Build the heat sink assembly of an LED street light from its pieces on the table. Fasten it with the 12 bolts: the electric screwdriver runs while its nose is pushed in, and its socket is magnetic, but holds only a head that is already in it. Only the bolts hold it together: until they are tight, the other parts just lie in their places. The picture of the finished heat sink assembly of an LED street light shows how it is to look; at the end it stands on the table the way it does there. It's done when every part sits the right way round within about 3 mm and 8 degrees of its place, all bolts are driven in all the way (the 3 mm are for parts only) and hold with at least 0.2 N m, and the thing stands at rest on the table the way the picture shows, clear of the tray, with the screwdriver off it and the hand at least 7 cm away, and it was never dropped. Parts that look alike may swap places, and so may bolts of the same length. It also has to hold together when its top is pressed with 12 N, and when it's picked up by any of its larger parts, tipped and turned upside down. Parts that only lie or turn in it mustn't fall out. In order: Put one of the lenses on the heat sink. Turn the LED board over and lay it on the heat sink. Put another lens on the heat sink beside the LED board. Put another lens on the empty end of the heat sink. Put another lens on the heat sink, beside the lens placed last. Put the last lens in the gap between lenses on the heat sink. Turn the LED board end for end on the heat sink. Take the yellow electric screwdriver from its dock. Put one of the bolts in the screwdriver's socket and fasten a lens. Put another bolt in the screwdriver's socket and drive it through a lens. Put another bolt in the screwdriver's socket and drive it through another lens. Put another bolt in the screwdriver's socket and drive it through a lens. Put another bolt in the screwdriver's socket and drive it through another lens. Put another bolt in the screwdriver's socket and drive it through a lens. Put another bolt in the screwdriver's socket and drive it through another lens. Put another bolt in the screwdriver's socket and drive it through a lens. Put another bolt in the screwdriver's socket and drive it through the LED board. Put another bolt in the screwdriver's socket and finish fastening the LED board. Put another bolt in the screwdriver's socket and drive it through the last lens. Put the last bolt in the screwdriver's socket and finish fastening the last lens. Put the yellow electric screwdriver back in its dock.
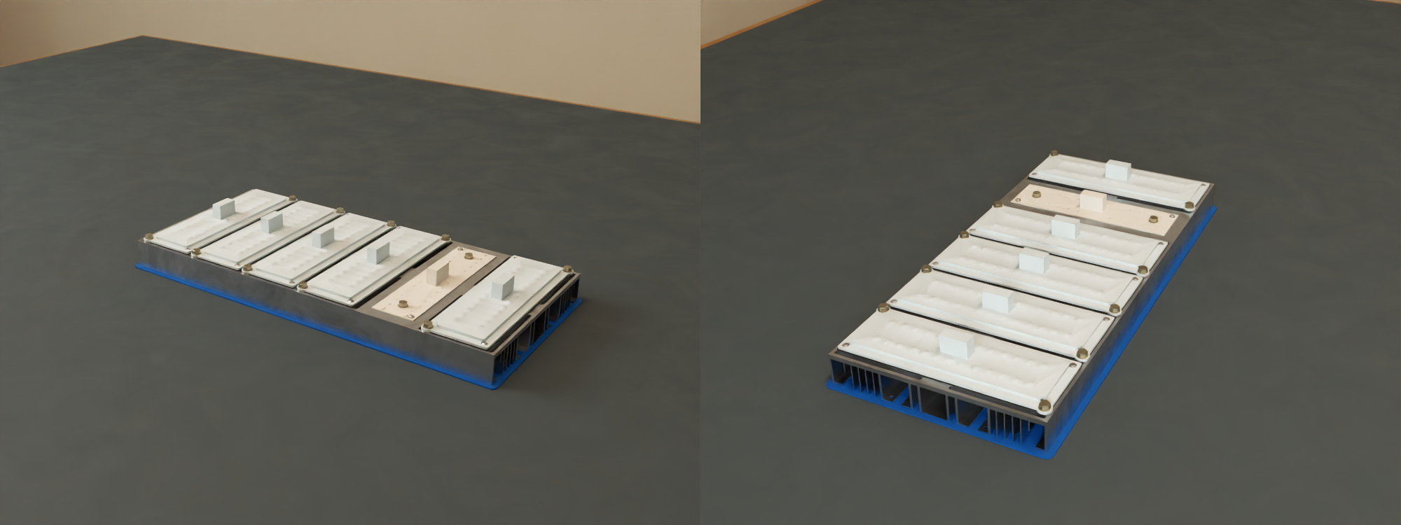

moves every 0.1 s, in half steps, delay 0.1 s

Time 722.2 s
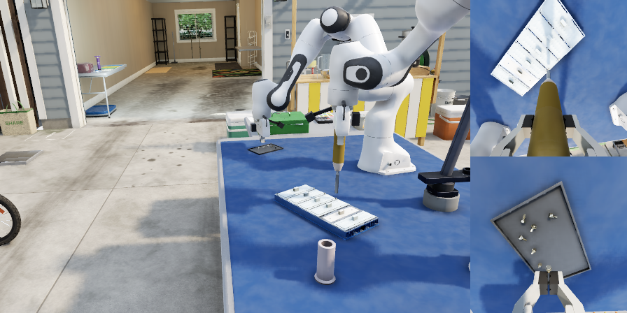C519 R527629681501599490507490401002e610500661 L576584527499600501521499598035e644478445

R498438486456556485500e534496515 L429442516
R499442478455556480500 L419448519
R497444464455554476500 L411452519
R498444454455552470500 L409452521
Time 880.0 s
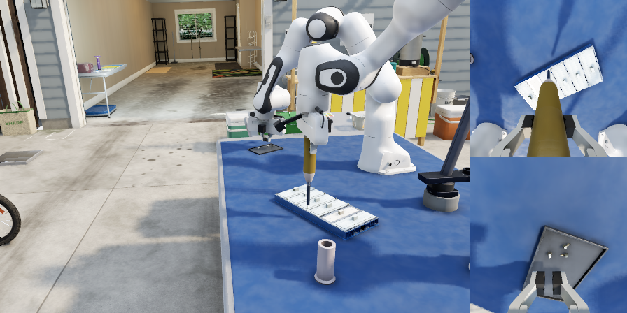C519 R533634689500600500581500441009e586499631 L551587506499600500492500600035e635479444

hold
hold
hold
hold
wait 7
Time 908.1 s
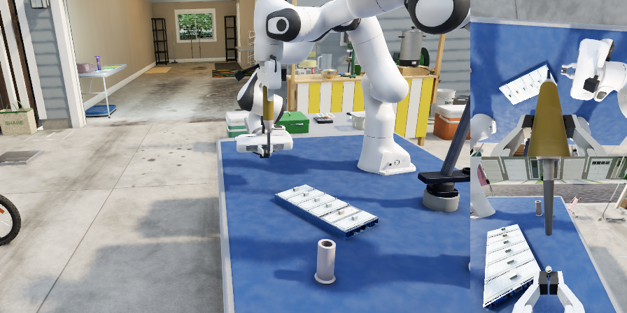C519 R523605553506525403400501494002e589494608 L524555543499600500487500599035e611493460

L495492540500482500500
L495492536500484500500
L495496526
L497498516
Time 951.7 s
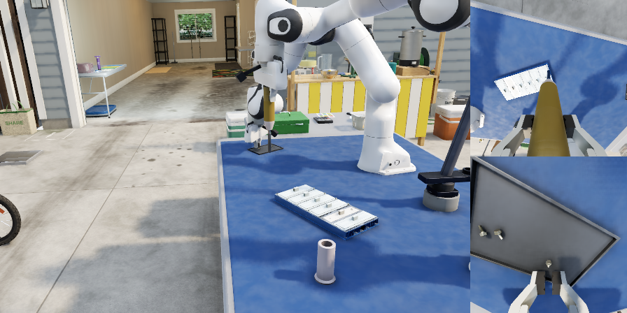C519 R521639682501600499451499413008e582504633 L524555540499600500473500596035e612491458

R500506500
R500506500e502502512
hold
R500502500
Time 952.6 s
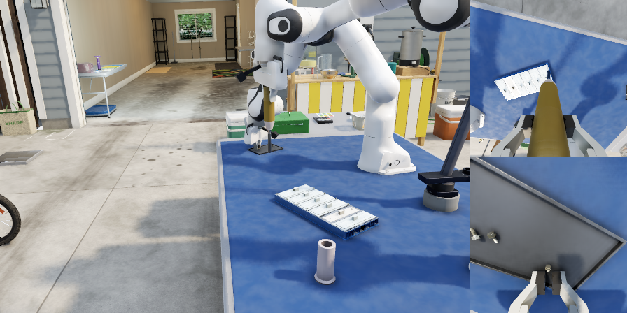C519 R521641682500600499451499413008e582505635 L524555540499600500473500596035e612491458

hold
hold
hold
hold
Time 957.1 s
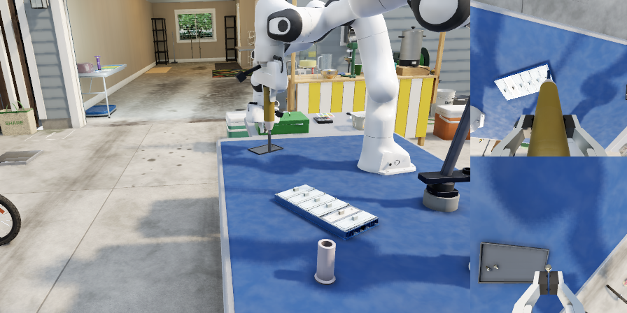C519 R529616660501594466430477432002e602488629 L524555540499600500473500596035e612491458

R536492391470518487500
R532490391470518487500
R526490391470518485500
R518488393470516485500
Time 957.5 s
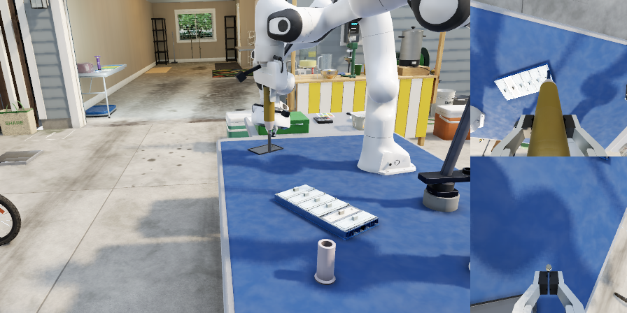C519 R536614637503585448419471448002e608484625 L524555540499600500473500596035e612491458

R510488390471516483500
R502490390471516483500
R496490388471514481500
R492488390471514481500
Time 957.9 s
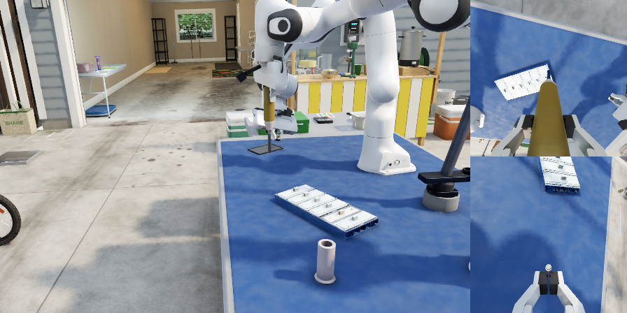C519 R538611611504570429410472467002e608483621 L524555540499600500473500596035e612491458

R484486391473514481500
R478488393473512481500
R474490393471512481500
R471492395471512479500
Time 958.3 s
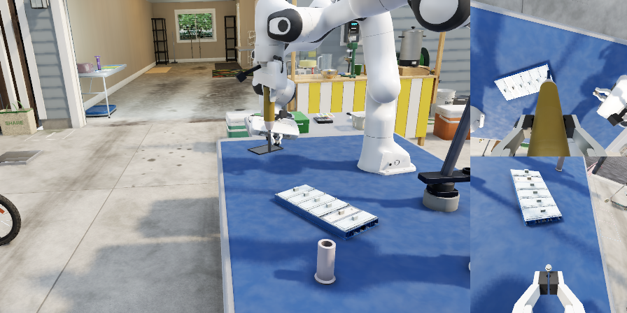C519 R535608591506556418404479479002e604485619 L524555540499600500473500596035e612491458

R467492395473510479500
R465490395473508479500
R469490401475508481500
R473492413479506483500
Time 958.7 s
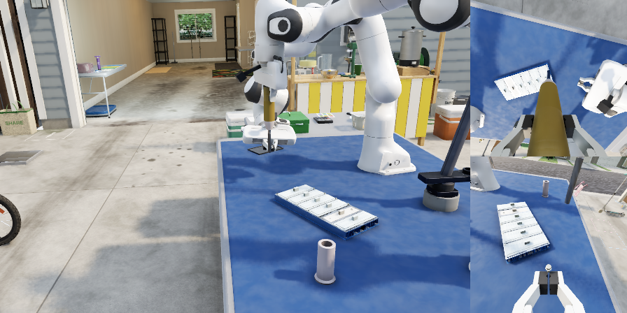C519 R527606566507536407401493490002e593491616 L524555540499600500473500596035e612491458

R480494431484504487500
R487500456488504492500e480514487
R493502478
hold
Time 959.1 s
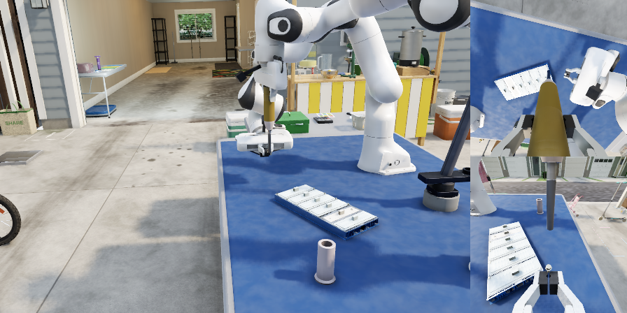C519 R523605554507526404400500493002e589494614 L524555540499600500473500596035e612491458

R498500498
hold
hold
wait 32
L498496508500496500500
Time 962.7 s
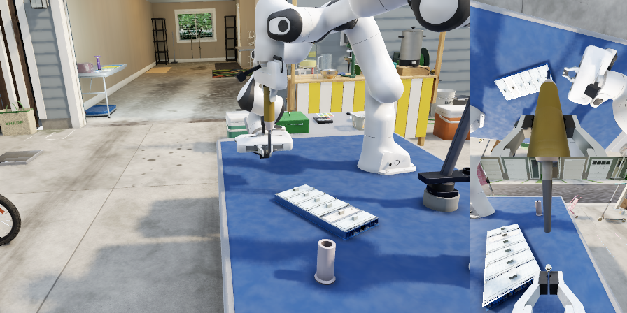C519 R523605553506525403400500494002e588494614 L524555540499600500473500596035e612491458

L495494520500488500500
L495494532500482500500
L495492540500476502500
L495492542500476502500
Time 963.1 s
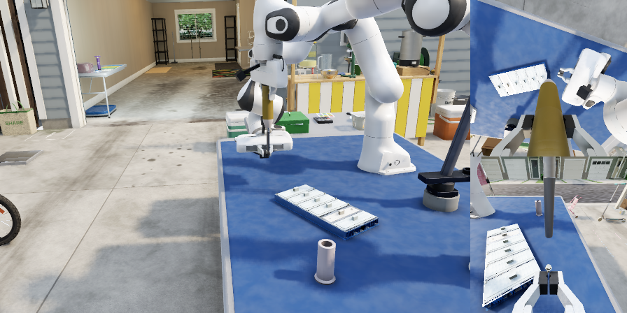C519 R523605553506525403400500494002e588494614 L523555545499600500464500593035e610493461

L493492538500478500500
L493494528500484500500
L495496518
L500496510
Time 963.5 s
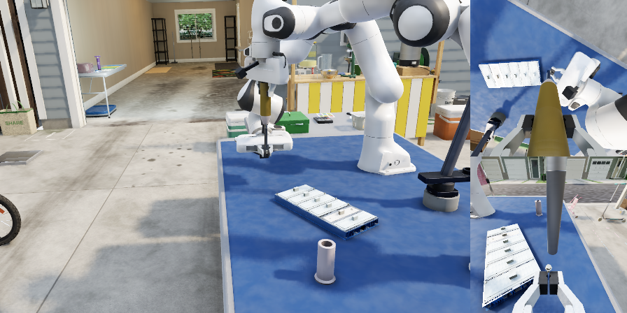C519 R523605553506525403400500494002e588494614 L522554552499600499450500587035e607499466

L500496504502500500500
hold
hold
hold
hold
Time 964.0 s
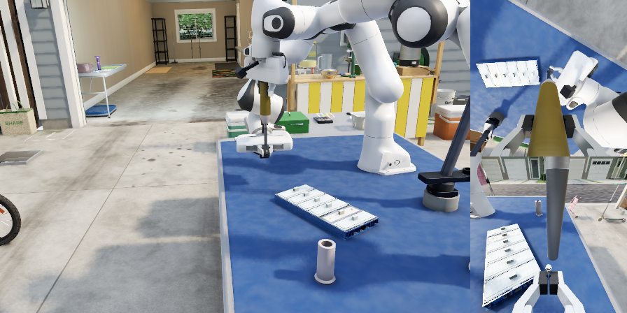C519 R523605553506525403400500494002e588494614 L522553553499600500450499587035e607499467

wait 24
L504506500
L506514502
L506518502
L502516500
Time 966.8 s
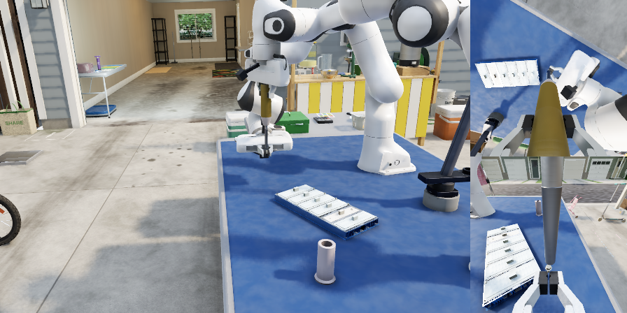C519 R523605553506525403400500494002e588494614 L523556553499600500450499587035e607499467

R500498500 L500510500
L500506498
L500504500
L500504500
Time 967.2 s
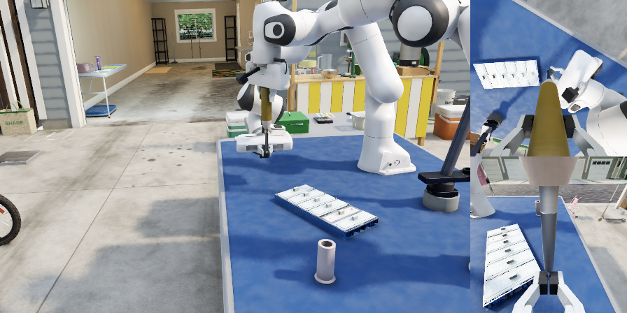C519 R523605553506525403400500494002e589494614 L523558553499600500450499587035e607499466

L500502500
hold
hold
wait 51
R500500500498500500509
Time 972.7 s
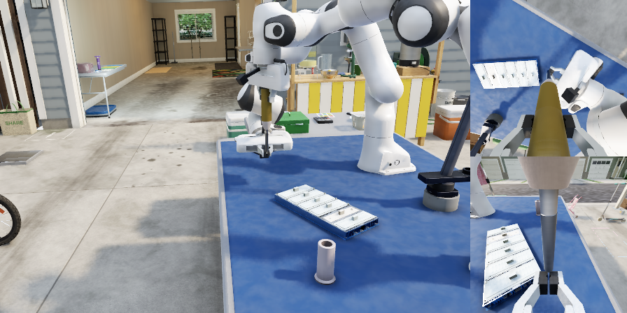C519 R523605553506525403400500494002e588494614 L523558553499600500450499587035e607499466

hold
R500500500500500500500
hold
hold
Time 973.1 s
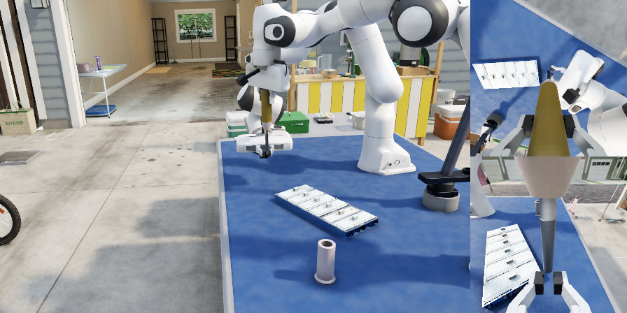C519 R523605553506525403400500494011e588494614 L523559553499600500450500587035e607499467

hold
R500500502
R499496516
R499494534 L500496498
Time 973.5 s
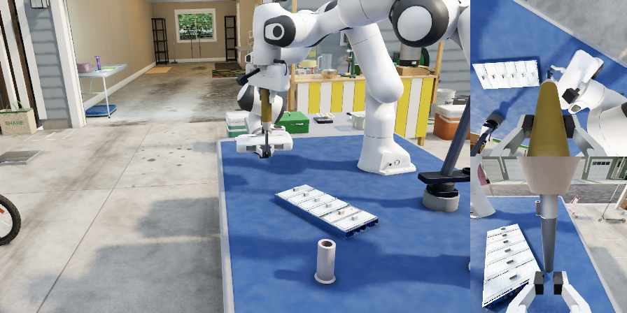C519 R523605554506525403400500494011e588494614 L523559553499600500450499587035e607499467

R498496556506500502500 L502496486
R502504572512500502500 L503494470
R507512590522498507500 L510502444
R513522602530496509500 L519514425
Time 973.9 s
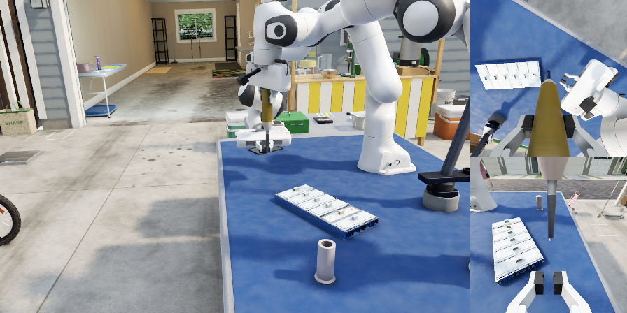C519 R524606569506533406400498493011e592492617 L524559547499600500450499587035e610495462

R512524610534496511500 L527520411
R514528613536496509504 L533524407
R514526611536496509500 L539528403
R512524610536494509500 L547534402
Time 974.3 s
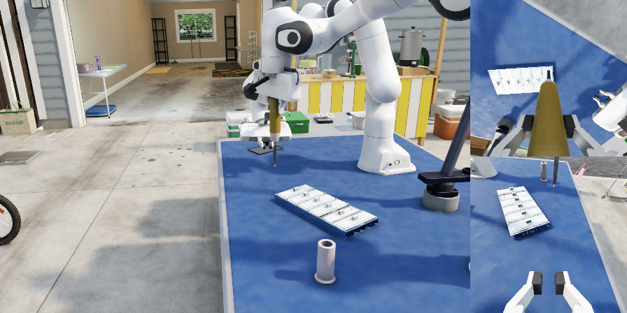C519 R526610590505553415401494490015e596489619 L529564530498600501451498587035e618487454

R512522612536494509500 L555532406
R514520613534494509500 L565530414
R514518613534494509500 L575530424
R512518612534494507500 L580532431
